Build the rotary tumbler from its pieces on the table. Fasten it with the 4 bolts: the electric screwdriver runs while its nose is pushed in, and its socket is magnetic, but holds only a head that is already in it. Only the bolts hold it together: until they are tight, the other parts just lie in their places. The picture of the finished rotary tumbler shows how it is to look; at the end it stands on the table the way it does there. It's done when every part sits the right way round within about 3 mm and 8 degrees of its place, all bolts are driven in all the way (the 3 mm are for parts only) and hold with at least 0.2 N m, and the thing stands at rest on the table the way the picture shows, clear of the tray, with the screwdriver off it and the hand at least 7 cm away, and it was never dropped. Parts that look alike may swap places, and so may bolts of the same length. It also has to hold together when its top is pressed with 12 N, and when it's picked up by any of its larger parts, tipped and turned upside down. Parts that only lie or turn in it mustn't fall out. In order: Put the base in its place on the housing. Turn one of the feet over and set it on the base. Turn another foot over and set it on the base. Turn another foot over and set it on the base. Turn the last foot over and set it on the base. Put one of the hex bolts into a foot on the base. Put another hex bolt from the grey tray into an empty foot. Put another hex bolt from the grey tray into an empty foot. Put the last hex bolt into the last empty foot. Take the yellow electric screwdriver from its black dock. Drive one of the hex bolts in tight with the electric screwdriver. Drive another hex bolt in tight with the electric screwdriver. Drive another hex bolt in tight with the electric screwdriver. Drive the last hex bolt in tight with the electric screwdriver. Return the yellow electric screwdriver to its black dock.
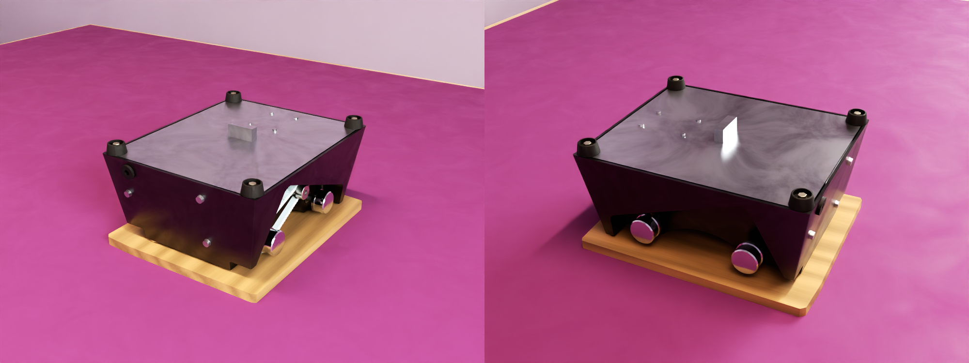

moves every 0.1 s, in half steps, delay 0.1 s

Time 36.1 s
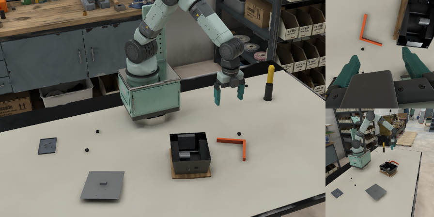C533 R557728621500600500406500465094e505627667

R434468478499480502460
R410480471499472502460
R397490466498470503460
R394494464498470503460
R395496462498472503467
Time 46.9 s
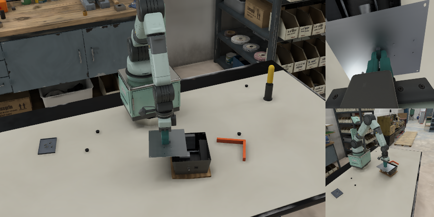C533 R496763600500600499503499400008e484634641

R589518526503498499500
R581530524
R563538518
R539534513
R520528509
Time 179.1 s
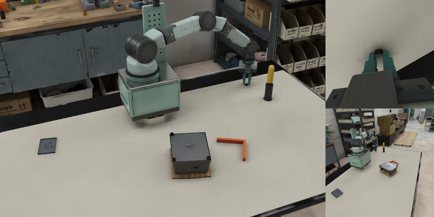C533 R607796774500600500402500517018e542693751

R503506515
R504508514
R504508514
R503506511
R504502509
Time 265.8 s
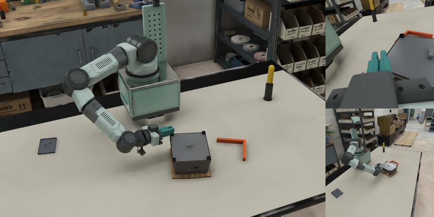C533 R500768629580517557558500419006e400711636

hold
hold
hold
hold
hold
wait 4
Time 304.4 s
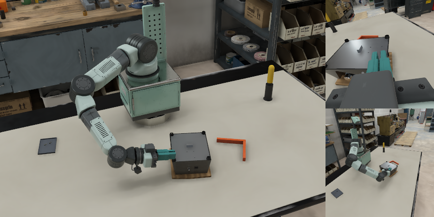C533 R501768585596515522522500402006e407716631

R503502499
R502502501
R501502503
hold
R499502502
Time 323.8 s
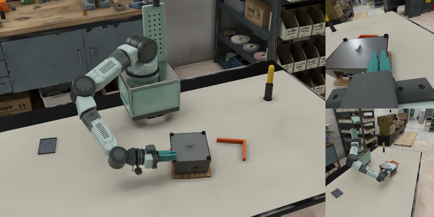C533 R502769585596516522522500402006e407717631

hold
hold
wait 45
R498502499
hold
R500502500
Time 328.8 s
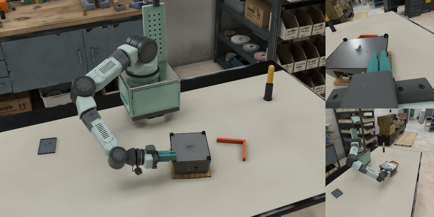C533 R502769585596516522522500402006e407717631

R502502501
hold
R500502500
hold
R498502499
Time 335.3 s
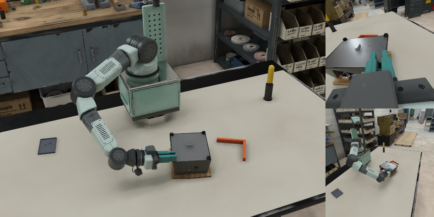C533 R502770585596515522522500402012e408718631

hold
hold
hold
hold
hold
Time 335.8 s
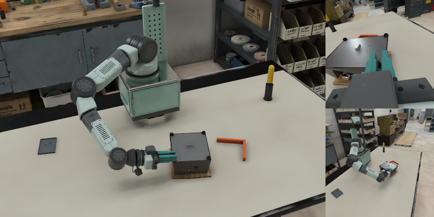C533 R502770585596515522522500402012e408718631

hold
hold
hold
hold
hold
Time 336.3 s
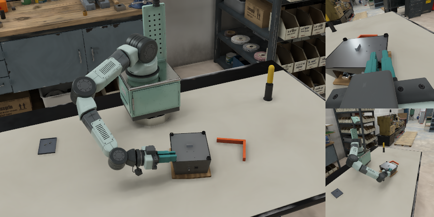C533 R502770585596515522522500402012e408718631

hold
hold
hold
hold
hold
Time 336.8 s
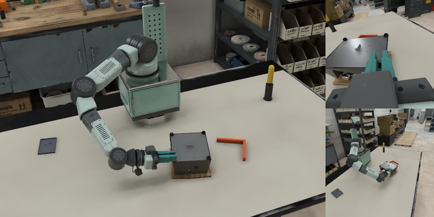C533 R502770585596515522522500402012e408718631

hold
hold
hold
hold
hold
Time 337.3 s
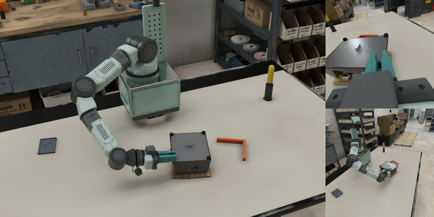C533 R502770585596515522522500402012e408718631

hold
hold
hold
hold
hold
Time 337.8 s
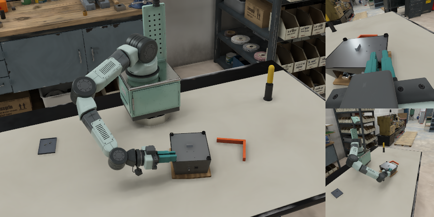C533 R502770585596515522522500402012e408718631

hold
hold
hold
hold
hold
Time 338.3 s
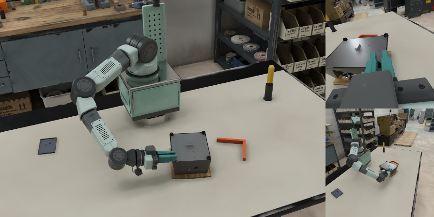C533 R502770585596515522522500402012e408718631

hold
hold
hold
hold
hold
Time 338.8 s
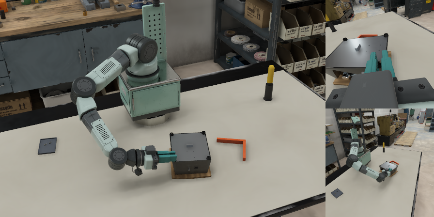C533 R502770585596515522522500402012e408718631

hold
hold
hold
hold
hold
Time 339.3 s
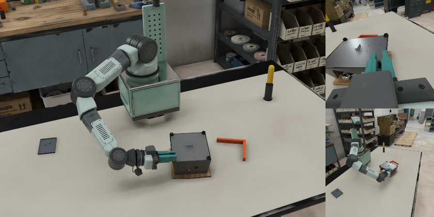C533 R502770585596515522522500402012e408718631

hold
hold
hold
hold
hold
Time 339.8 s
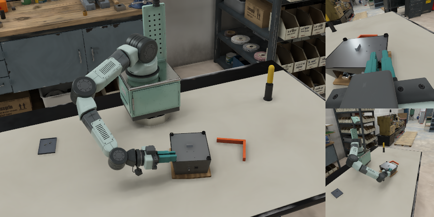C533 R502770585596515522522500402012e408718631

hold
hold
hold
hold
hold
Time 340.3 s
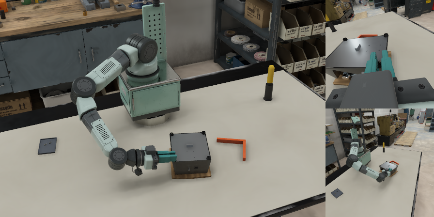C533 R502770585596515522522500402012e408718631

hold
hold
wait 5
R500500500
R499494502
R498480503
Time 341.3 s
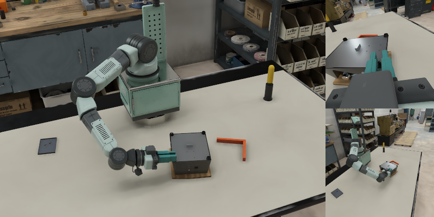C533 R502770585596515522522500402012e407717631

R493466505501502503503
R472460512499508506503
R449460519497518512503
R427468529498532520495
R412476536499542525500
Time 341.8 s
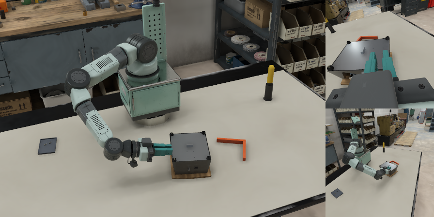C533 R496762587597520515515500401015e400708636

R398482540501550531500
R397488537502550532500
R397494537506548529500
R393498537509550528500
R394502538512548528500
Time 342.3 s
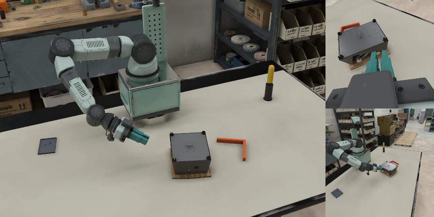C533 R471758597586545476473500404010e382684666

R396506539514548527500
R405506535515546525500
R407504532516546523500
R400504532519546523500
R394506535521548519500
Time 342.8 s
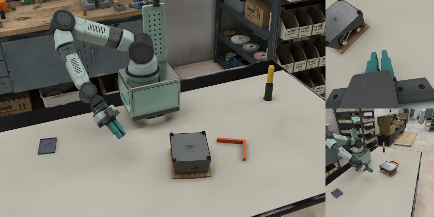C533 R442759607553569450431500427010e386659689

R391508536522546518500
R386510537525548517500
R389512535527548513500
R392516534528546512500
R389520539529546510500
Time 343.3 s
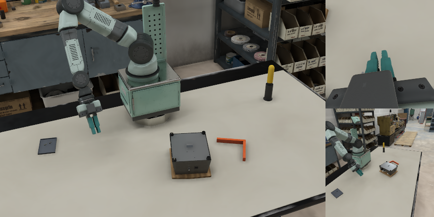C533 R416761616523584450409501459010e395645691

R391522543528544507500
R391524543527544504500
R391526540529546503500
R394528535530548501500
R399530531529546498500e529522394
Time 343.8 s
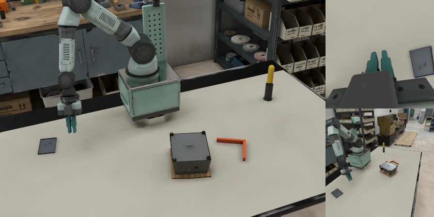C533 R387767627501595468400501499010e404638677

R398534536528544496500
R398540540528542496500
R405548540526540495500
R414558536523536493500
R429564530516526493500
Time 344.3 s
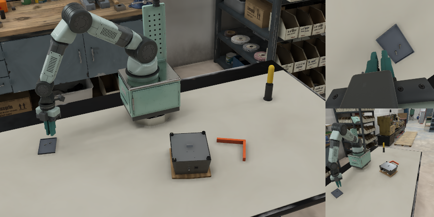C533 R359777637498600494409500541010e404655652

R446568524509514496500
R467562513503506499500
R484554507
R495534501
R500516500
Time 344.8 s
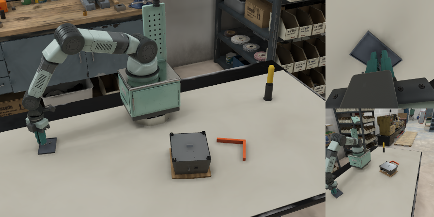C533 R349792641500600500413500550010e397668650

hold
hold
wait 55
R500500500500500500497
R498502503500502500500
R496504507500504500500
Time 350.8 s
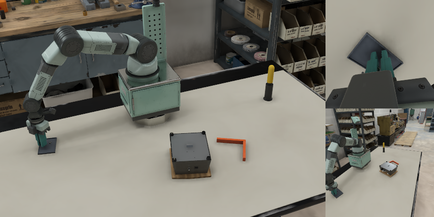C533 R349794641500600500413500550010e396670650

R497504505500504500497
R497504501
R497504501
R499504502
hold
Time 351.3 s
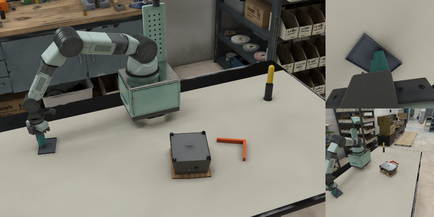C533 R348795642500600500414500552000e396671650

R500502500
R502504501
R503504499
R500500500
R500500500
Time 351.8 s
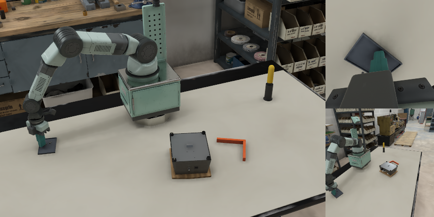C533 R348795642500600500414500552000e395671650

hold
hold
hold
hold
hold
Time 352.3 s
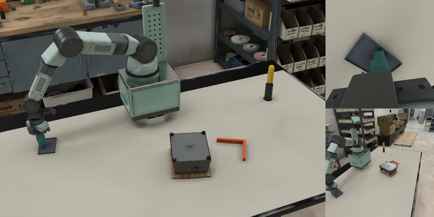C533 R348795642500600500414500552000e395671651

R504502500
R507504500
R512504500
R513504501
R513504501
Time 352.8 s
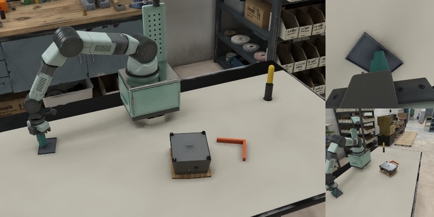C533 R349795642500600500414500552000e396670650

R511504502
R508500502
R504494500500500500511
R496492495
R489490491
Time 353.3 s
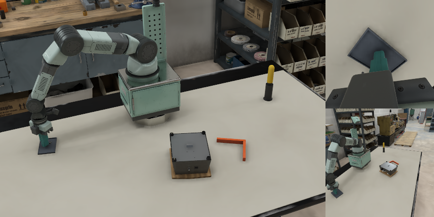C533 R351795642500600500414500552000e397669650

R491494492
hold
hold
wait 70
R500500500500498500500
R503502499500490500500
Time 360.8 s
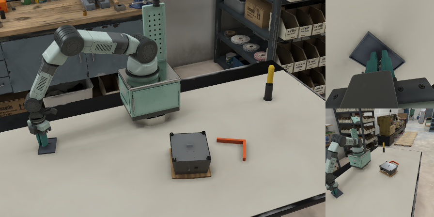C533 R350794641500600500414500552011e397669650

R506506501500478500500
R508508502500470500500
R508508502500468500500
R508506502500472500500
R505508503500482500500
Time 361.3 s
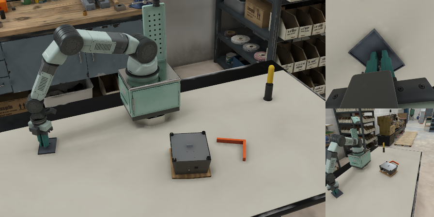C533 R351795641500600500405500532011e395669652

R502508501
R500506500
R498504499
hold
R500502500
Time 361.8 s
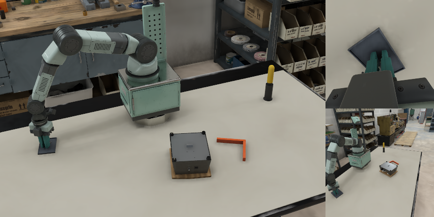C533 R352797641500600500404500527011e395670652

R500502500
R500504500
hold
R500500500
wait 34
R502498501
hold
R500500500
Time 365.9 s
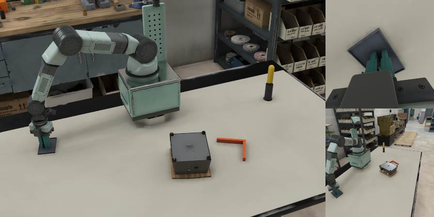C533 R352797642500600500404500527011e395670652

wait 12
R500500500500500500497
hold
R500500500500500500506
R500500500500500500497
hold
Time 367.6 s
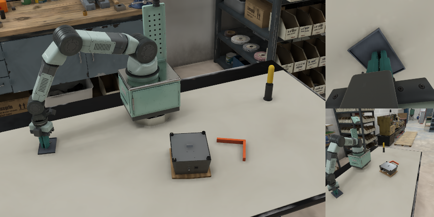C533 R352797641500600500404500527007e395670652

hold
hold
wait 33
R500498500
R500496500
R500486500
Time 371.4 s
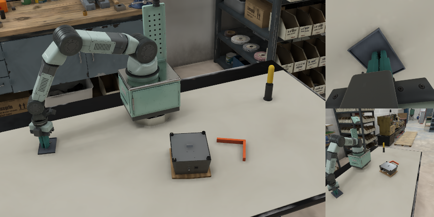C533 R352797641500600500404500527006e395670652

R500468500
R507448495500494500500
R527432486500484500500
R550426474500470500500
R571434465500454500500
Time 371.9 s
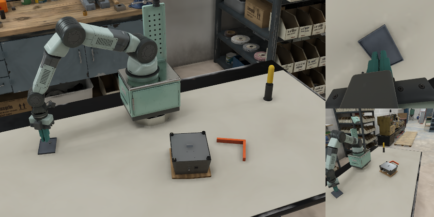C533 R355785640500600499402500520006e399661653

R588442461503444499500
R599452461503438499500
R604460461500436500500
R603468463500440500500
R607472460499440497500
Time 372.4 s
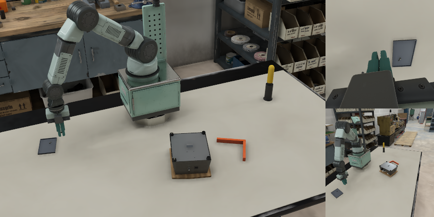C533 R379772630499600500405499468006e414644652

R607474463496440495500
R607474467492440493500
R616474464488440488500
R615476465485442482500
R610476469485442478500
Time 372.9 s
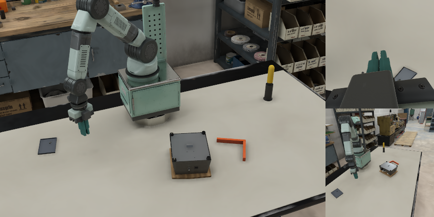C533 R408765620507600495435500424006e424635655

R608478470486444476500
R610482467487444471500e475510511
R611484465490444466500
R611482468493446464500
R610480469496446463500
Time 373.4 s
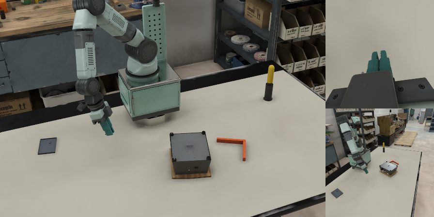C533 R437760612534594494481500402006e420634659

R610484467499448462500
R604488468503450463500
R605490471506452462500
R603490474508456463500
R605492475512456463500
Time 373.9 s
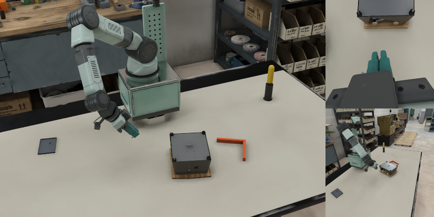C533 R467756604562576521531501405006e414651645

R605494475516458465500
R607496475518460464500
R607496472520464465500
R606500469521468468500
R606502469523476469500
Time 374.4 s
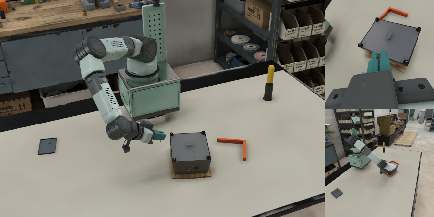C533 R492754598568551552560500420006e421671626

R607506472524486470500
R610508474526492471500
R609510476524498475500
R604514477518500481500
R600524480512502488500
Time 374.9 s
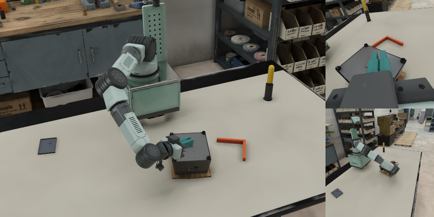C533 R523757590571519568569500427006e445703611

R583532484506502494500
R556538487
R531534490
R513522494
R502510497
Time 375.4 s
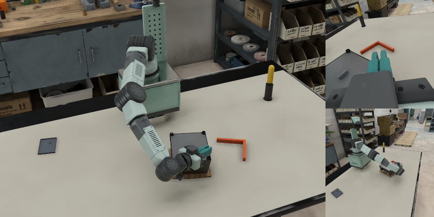C533 R536764587572515568569500427006e458714609

hold
hold
R500500500
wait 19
R498504499
R499508497
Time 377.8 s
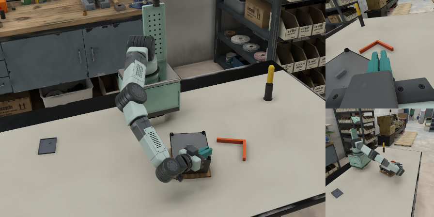C533 R536765587572516567568500427006e459715609

R499508497
R498506499
hold
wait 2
R501500498
hold
